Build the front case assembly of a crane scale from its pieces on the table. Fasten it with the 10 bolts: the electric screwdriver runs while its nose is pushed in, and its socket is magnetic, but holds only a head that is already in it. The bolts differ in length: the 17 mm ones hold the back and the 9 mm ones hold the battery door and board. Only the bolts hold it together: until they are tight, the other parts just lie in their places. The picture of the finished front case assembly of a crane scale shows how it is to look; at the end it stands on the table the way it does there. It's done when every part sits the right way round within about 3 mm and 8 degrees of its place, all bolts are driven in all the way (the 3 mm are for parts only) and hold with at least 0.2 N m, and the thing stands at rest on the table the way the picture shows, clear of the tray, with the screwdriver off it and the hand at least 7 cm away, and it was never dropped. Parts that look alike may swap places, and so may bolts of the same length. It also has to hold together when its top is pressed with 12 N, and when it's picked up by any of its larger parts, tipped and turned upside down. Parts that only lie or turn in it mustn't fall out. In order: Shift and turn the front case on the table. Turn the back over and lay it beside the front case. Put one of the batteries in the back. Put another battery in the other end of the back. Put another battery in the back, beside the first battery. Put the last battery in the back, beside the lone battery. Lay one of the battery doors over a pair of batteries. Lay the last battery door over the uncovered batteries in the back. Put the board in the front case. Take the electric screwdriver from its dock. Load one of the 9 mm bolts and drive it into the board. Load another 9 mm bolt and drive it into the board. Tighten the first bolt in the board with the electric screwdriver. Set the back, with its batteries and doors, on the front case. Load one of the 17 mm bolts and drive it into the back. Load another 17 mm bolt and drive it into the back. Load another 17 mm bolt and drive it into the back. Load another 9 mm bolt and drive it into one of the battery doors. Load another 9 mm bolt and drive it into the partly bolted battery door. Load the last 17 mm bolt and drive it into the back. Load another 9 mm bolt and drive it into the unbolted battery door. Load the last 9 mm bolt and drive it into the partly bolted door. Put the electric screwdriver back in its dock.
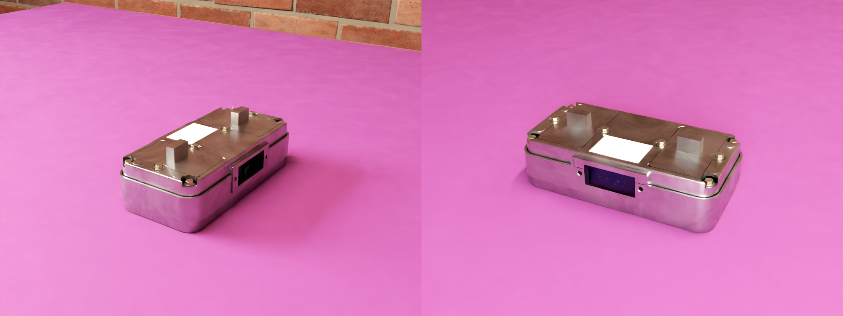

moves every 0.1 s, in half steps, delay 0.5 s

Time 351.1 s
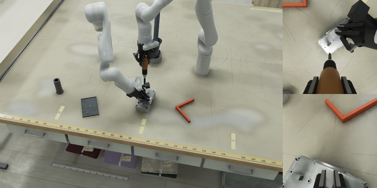C546 R504814541560577520505521402012e440691572 L501768566500600499413500450036e565660603

L500500500
L502502502
L502506502
L502508502
L502506502
L502506500
hold
L500500500
hold
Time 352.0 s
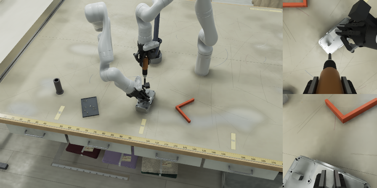C546 R504814541560577520505521402012e440691572 L501769566500600499413499450036e564660603

hold
hold
hold
hold
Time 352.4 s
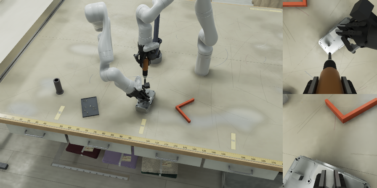C546 R504814541560577520505521402012e440691572 L501770566500600500413500451036e564660602

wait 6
L500502500
L500506500
L500508502
L500506502
L500504500
L498504500
hold
